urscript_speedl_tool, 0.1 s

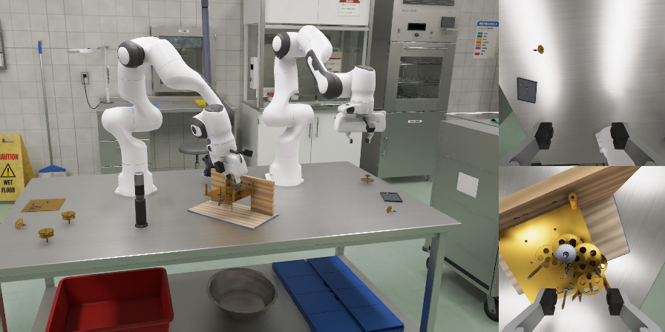R -56 495 1643, 24 96 12, 55 -3 -83, 52. L 439 363 1746, 0 100 0, -98 0 -18, 60. Camera 663, 0 26 96, 100 -2 0

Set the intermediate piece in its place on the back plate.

speedl(in_tool([0.000, 0.000, 0.000, 0.00, 0.00, 0.00]), a=5) # right
rq_move(90) # right
speedl(in_tool([0.000, 0.000, 0.000, 0.00, 0.00, 0.00]), a=5) # left
rq_move(64) # left
